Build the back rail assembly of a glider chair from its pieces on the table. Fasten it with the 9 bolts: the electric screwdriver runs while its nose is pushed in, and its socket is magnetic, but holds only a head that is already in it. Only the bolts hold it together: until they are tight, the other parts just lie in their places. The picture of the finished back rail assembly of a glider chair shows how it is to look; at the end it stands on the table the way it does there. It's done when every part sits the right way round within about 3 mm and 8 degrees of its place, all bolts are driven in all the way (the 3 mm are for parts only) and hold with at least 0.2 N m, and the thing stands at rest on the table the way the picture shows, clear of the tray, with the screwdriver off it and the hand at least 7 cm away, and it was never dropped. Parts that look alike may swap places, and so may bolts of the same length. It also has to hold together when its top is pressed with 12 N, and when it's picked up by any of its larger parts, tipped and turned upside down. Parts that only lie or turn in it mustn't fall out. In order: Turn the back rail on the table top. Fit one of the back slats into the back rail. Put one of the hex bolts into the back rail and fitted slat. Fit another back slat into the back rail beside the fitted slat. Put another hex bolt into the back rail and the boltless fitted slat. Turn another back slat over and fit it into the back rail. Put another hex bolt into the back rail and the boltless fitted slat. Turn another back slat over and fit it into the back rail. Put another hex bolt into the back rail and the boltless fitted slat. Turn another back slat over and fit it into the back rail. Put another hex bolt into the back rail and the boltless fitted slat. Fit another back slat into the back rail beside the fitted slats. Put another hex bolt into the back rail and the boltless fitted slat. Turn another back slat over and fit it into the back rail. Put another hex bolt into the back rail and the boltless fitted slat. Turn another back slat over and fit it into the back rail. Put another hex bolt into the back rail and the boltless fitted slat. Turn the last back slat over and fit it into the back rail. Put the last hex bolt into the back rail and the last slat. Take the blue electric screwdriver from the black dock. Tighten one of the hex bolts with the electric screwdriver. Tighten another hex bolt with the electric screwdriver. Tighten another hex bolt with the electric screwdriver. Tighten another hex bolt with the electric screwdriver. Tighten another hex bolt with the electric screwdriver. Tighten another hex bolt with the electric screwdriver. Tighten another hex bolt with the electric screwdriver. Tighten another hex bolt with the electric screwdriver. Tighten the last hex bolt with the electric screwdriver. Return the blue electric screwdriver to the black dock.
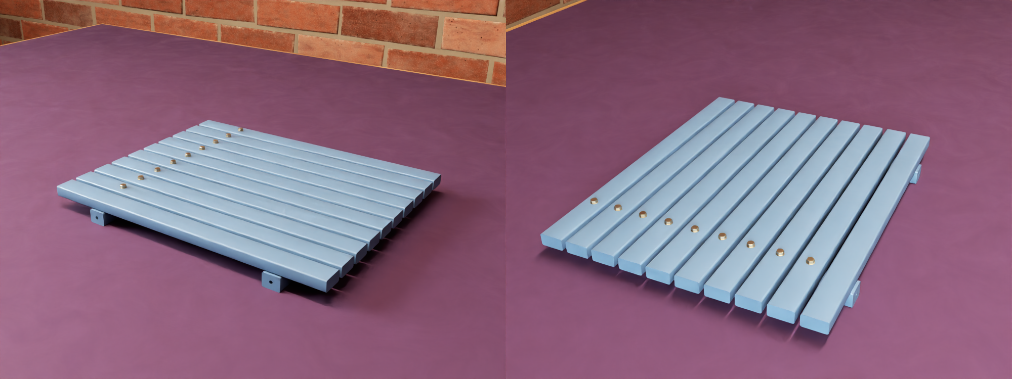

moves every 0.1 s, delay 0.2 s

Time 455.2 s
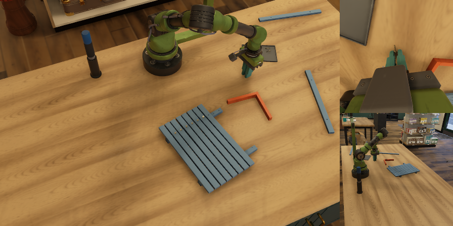C555 R577788504501600501555500417014e520686473

R504491503510497486500
R504491504514496482500
R505491504516496479500e457519471
R505491504515496479500
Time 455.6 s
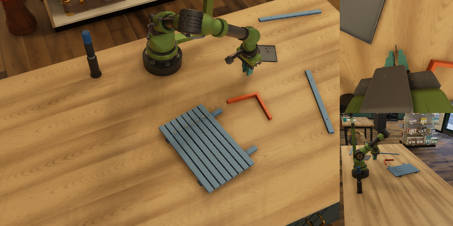C555 R578784505521596516559501419011e507687466

R505492503514496481500
R504494502511497486500
R503496501508498491500
R501498501505499495500
